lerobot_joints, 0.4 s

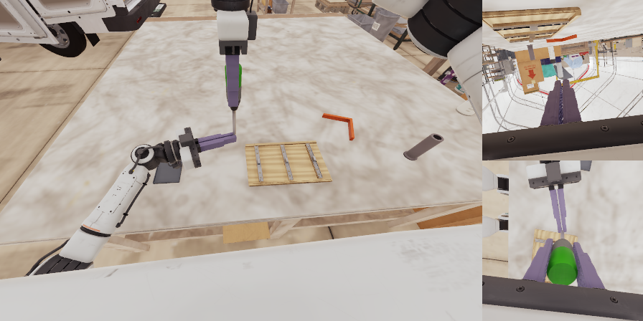R joints 107 10 -88 69 -75 99 -28, 506 -25 297, 0 3 -100, 100 -2 0, 37. L joints 19 23 -27 92 -74 50 -75, 503 -16 146, 27 -96 -7, 96 27 0, 3. Torso joints 340. Base. Camera 142 -8 538, 56 -6 -82, -11 -99 0
{"right_j1.pos": 107.0, "right_j2.pos": 10.4, "right_j3.pos": -87.9, "right_j4.pos": 69.3, "right_j5.pos": -75.2, "right_j6.pos": 99.4, "right_j7.pos": -28.4, "right_grip.pos": 29, "left_j1.pos": 19.1, "left_j2.pos": 23.2, "left_j3.pos": -27.2, "left_j4.pos": 91.8, "left_j5.pos": -73.7, "left_j6.pos": 50.1, "left_j7.pos": -75.4, "left_grip.pos": 2, "t1.pos": 340.3, "forward.pos": 0.0, "left.pos": 0.0, "turn_left.pos": 0.0}

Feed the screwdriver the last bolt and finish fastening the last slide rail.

{"right_j1.pos": 107.0, "right_j2.pos": 10.5, "right_j3.pos": -88.1, "right_j4.pos": 69.7, "right_j5.pos": -75.4, "right_j6.pos": 99.2, "right_j7.pos": -28.2, "right_grip.pos": 21, "left_j1.pos": 19.2, "left_j2.pos": 23.2, "left_j3.pos": -27.0, "left_j4.pos": 92.3, "left_j5.pos": -73.2, "left_j6.pos": 50.1, "left_j7.pos": -75.4, "left_grip.pos": 4, "t1.pos": 340.4, "forward.pos": -0.2, "left.pos": 0.0, "turn_left.pos": 0.0}
